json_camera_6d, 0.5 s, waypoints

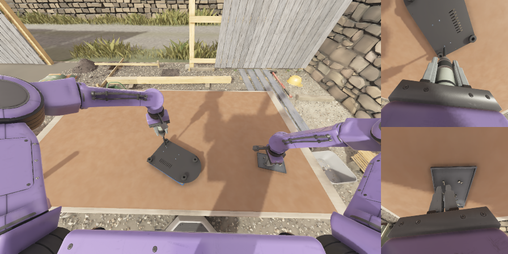R 439 199 727, 20 65 74, 8 -76 65, 10. L -147 23 668, 0 64 77, -95 25 -21, 35. Base. Camera 718, 0 -64 -77
{"right": {"position": [0.439, 0.199, 0.727], "rotation": [-0.976, 0.072, 0.204, 0.079, -0.759, 0.646], "gripper": 0.010}, "left": {"position": [-0.147, 0.023, 0.668], "rotation": [0.323, 0.728, -0.605, -0.947, 0.249, -0.205], "gripper": 0.035}, "base": [0.000, 0.000, 0.000]}

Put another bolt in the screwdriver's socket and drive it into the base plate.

{"right": {"position": [0.439, 0.201, 0.729], "rotation": [-0.976, 0.074, 0.205, 0.077, -0.764, 0.641], "gripper": 0.010}, "left": {"position": [-0.147, 0.022, 0.667], "rotation": [0.322, 0.729, -0.604, -0.947, 0.249, -0.205], "gripper": 0.010}, "base": [0.000, 0.000, 0.000]}
